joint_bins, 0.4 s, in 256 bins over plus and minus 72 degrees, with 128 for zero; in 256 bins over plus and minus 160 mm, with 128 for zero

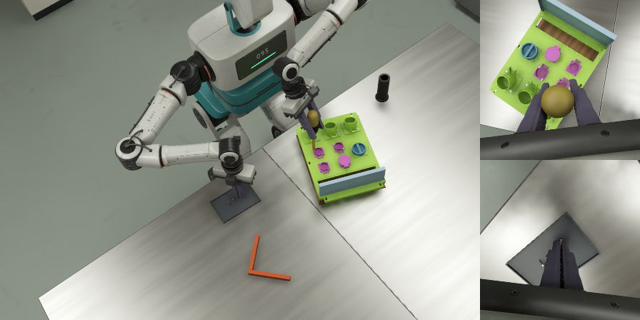R joints 84 70 -88 126 -96 90 -70, 366 -299 16, 3 -4 -100, 81 59 0, 2. L joints 131 6 -106 104 -74 78 -71, 419 -6 173, 36 11 -92, 30 -95 0, 35. Torso joints 229. Base. Camera 1211 -631 1663, -49 21 -85, 58 80 -14

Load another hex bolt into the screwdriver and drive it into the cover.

129 128 129 128 130 129 128 1 129 128 129 128 129 129 127 47 128 128 128 128
